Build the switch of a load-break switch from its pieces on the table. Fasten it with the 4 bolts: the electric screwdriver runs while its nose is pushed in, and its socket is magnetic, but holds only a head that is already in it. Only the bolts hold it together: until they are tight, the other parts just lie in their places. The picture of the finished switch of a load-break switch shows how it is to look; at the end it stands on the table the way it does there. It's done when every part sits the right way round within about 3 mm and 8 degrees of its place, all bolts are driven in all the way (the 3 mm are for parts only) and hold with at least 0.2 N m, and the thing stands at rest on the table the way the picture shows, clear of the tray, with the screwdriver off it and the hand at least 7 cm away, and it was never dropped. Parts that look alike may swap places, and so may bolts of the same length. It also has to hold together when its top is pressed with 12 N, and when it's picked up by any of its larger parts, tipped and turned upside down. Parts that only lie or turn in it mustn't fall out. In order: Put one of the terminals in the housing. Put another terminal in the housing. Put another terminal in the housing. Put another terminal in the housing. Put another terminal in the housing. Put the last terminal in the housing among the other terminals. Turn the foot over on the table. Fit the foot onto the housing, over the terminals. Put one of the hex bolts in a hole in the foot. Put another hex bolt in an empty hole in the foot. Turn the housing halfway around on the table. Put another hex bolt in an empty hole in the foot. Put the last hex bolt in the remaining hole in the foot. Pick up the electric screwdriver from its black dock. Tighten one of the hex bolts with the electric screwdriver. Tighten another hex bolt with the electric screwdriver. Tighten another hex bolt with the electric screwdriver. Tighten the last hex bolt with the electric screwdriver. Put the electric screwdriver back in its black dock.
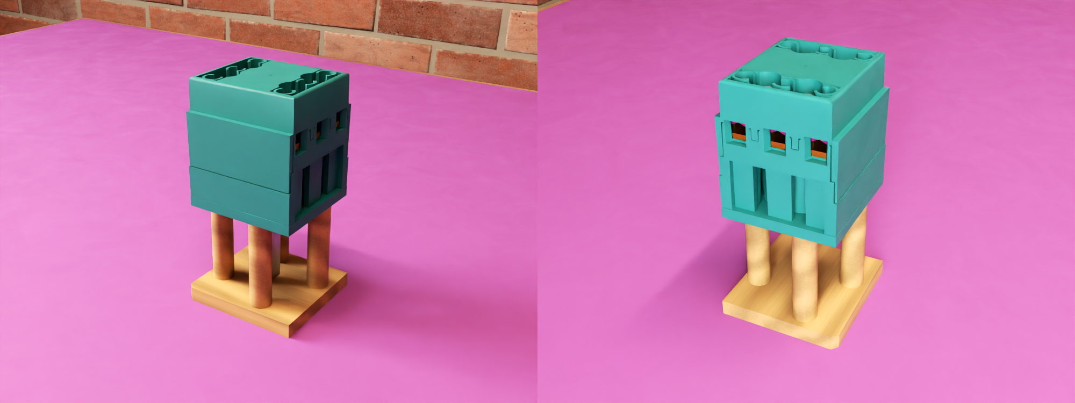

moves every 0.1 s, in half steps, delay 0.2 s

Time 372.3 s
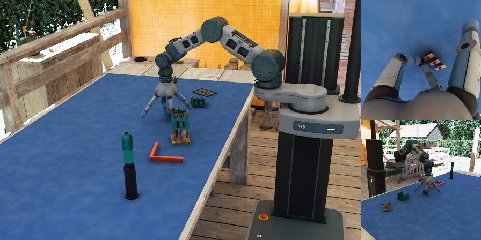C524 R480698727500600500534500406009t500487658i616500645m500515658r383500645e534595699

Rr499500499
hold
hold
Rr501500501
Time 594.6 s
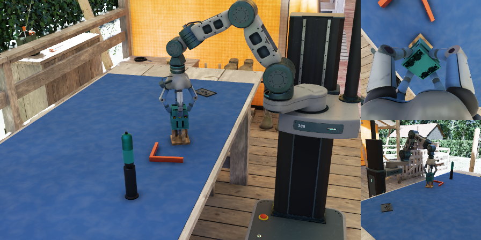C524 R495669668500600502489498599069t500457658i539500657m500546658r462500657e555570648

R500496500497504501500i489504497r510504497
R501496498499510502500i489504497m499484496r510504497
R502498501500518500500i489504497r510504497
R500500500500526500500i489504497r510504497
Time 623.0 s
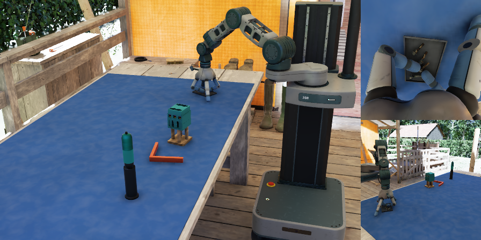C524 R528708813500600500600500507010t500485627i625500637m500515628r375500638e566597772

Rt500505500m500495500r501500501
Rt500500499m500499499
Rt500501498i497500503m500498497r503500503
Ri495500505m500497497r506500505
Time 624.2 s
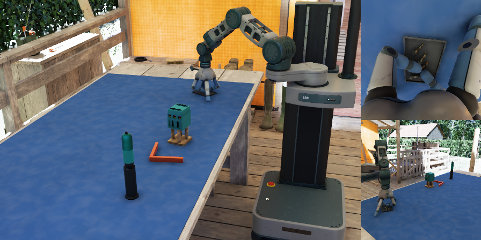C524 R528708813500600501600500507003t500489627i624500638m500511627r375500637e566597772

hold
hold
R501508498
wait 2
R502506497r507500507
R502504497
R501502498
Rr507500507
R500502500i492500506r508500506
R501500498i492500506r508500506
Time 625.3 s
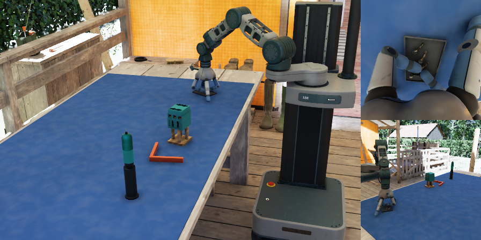C524 R529708813500600500600500507003t500489627i623500639m500511627r376500638e566597772

R501498498i493500506r507500506
R500496500i493500505r507500505
R502492501i493500505r507500505
R502486501i493500505r507500505
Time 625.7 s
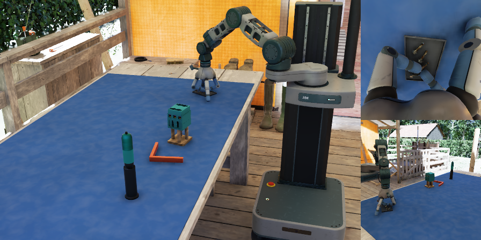C524 R529707813500600500600500507003t500489627i620500642m500511627r380500641e567596772

R501482498i493500505r507500505
R500476500i493500505r507500505
R500472500i493500505r507500505
R500468500i493500504r507500504
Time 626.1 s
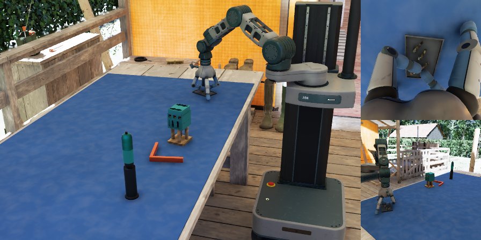C524 R529704813500600500600500507003t500489627i612500647m500511627r387500647e567595771

R500468500i493500504r507500504
R500470500r508500504
R500482500i495500502r507500504
Ri496500502r506500503
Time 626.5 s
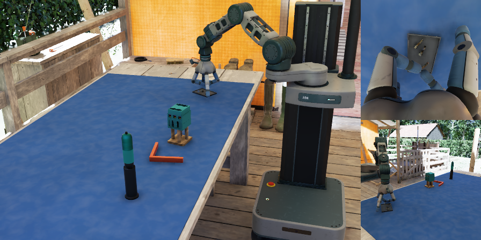C524 R529698813500600500600500507003t500489627i604500653m500511627r395500652e569591769

Ri496500502
hold
hold
hold
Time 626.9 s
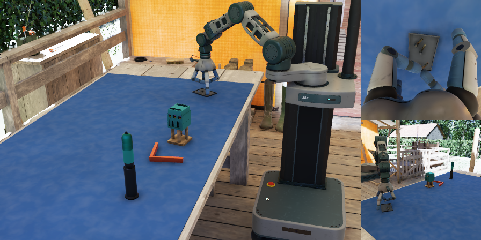C524 R529696813500600500600500507003t500489627i598500656m500511627r403500656e569590769

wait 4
Rm500496497
hold
hold
hold
Rm500495496
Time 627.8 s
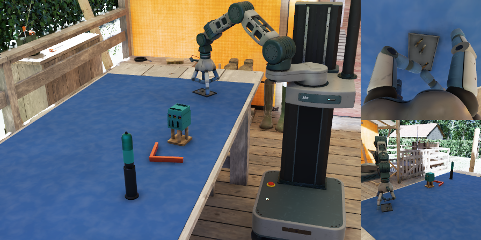C524 R529696813500600500600500507003t500489627i597500656m500512628r403500656e569590769

hold
hold
R501496498
R501482498
R501468498
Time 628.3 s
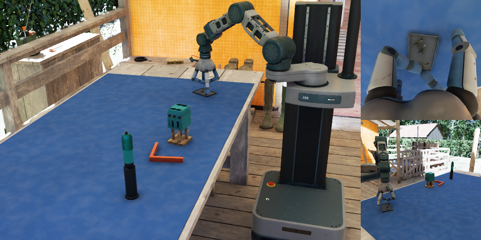C524 R529696813500600500600500507003t500489627i597500656m500512628r403500656e569590769

R501464498
R501470498
R500482500
hold
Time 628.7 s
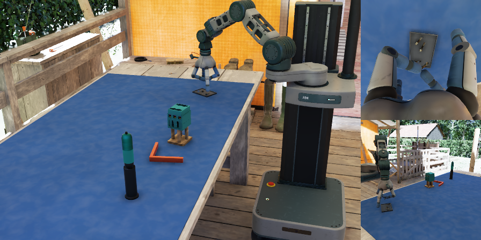C524 R529691813500600500600500507003t500489627i597500656m500512628r403500656e570587767

hold
hold
hold
B504500499
R502500501 B515500497
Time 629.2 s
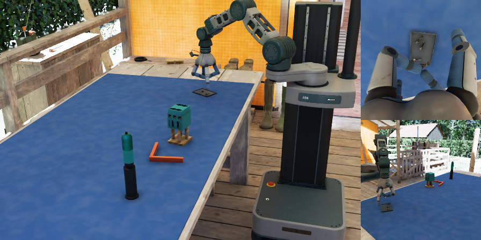C524 R529688813500600500600500507003t500489627i597500656m500512628r403500656e571586767

R502500504500502500500 B530500493
R504500505 B542500491
R504500508500502500500 B544500490
R506500506500502500500 B536500491
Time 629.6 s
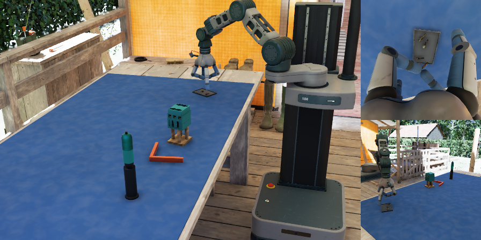C524 R528688809500600500600500505003t500489627i597500656m500512628r403500656e569587762

R502500504 B522500494
R498500499500500500500
R494500491500498500500
R495500489
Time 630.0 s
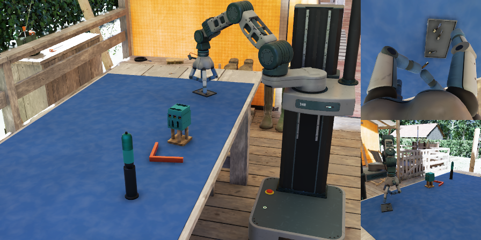C524 R525688798500600500600500502003t500489627i597500656m500512628r403500656e565587750

R496500492500498500500
R498500496
hold
hold
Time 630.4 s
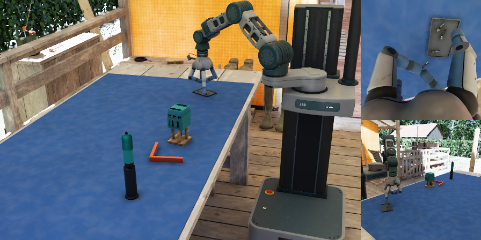C524 R524688796500600500600500503003t500489627i597500656m500512628r403500656e565587749

R500498500
hold
hold
hold
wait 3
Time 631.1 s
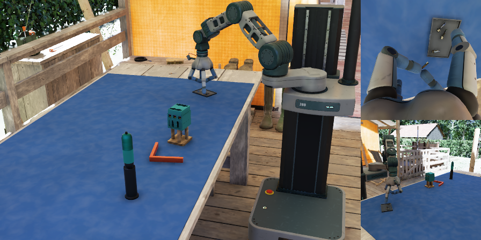C524 R524688796500600500600500503003t500489627i597500656m500512628r403500656e565586749

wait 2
R500488500
R502468501
R503440499
R504414498
R499402487500488500500
R493402474500468500500
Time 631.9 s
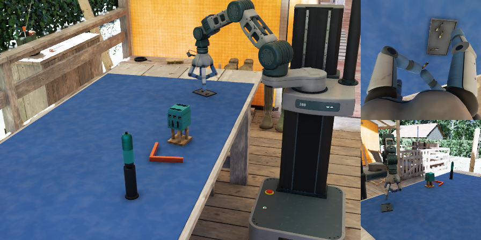C524 R524682796500600500600500503003t500489627i597500656m500512628r403500656e566584747

R490424454498444499500
R489456434498420499500
R485482422499404497500
R482496420501398498500
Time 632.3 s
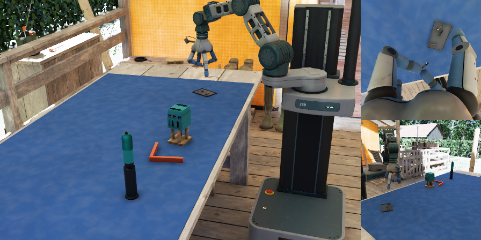C524 R523663791499600501597501524003t500489627i597500656m500512627r403500656e570576740

R482500423500400500500
R483502426498400499500
R484500424498400499500
R482500423498400499500
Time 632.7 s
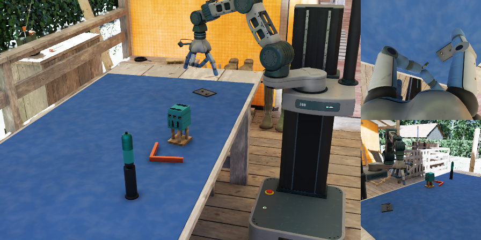C524 R520661775500600501558500581003t500489627i597500656m500511627r403500656e572572730

R483500421500400500500
R482498420500400500500
R484498419500400500500
R485500422498400499500
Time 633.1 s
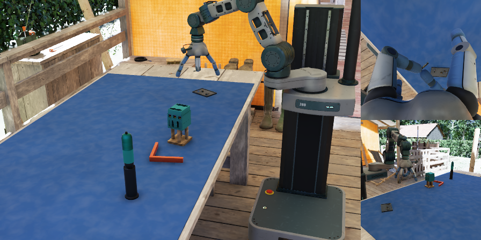C524 R517661759500600500490500599003t500489627i597500656m500511627r403500656e572569722

R487502423498400499500
R484502424500400500500
R484500424500400500500
R482498423500400500500
